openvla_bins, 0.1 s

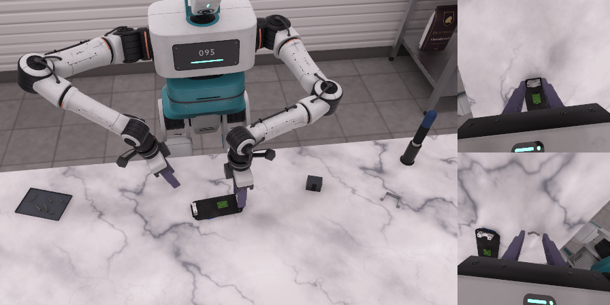R -184 82 1292, 28 53 80, -40 -69 60, 48. L 34 139 1235, 1 66 75, 22 73 -64, 43. Base. Camera 1821, 0 -66 -76

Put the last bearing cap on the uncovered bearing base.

128 130 130 128 128 129 96 128 128 128 128 128 128 87 128 128 128
